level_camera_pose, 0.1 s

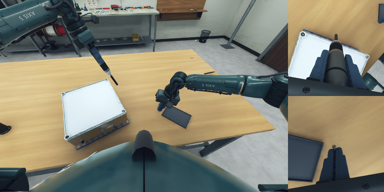R 91 483 341, -28 96 -2, -96 -28 5, 2. L -206 246 448, 31 95 0, 61 -20 -76, 29. Base. Head 0 48. Camera 529, 0 74 67, 100 0 0
R523621335472596498404472505002 L449561362531595500561480424029 B500500500 E500500

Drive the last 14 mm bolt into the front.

R516620337462592498416466542000 L453568352550587500556468424015
